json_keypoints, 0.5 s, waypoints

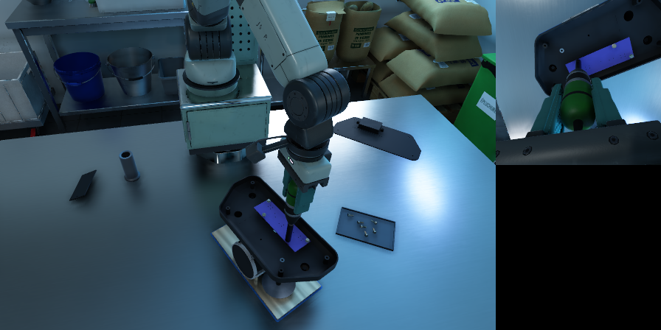R 490 70 1023, 0 -2 -100, -98 -19 0, 36. Camera 883 -114 1517, -70 16 -69, 20 98 2
{"arm": {"points": [489.5, 71.7, 1143.3, 517.0, 74.9, 1023.2, 462.3, 64.2, 1023.4]}}

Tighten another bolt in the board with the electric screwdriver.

{"arm": {"points": [488.9, 71.8, 1137.5, 511.8, 74.0, 1017.5, 466.8, 65.2, 1017.5]}}
